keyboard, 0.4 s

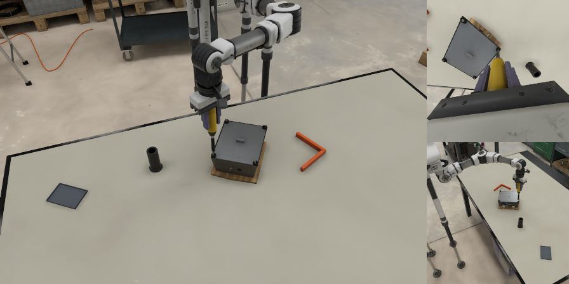R -31 710 776, 1 100 0, -80 0 -61, 30. Base. Camera 954, -3 72 70, 100 4 0

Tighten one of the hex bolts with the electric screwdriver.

> f2 x10
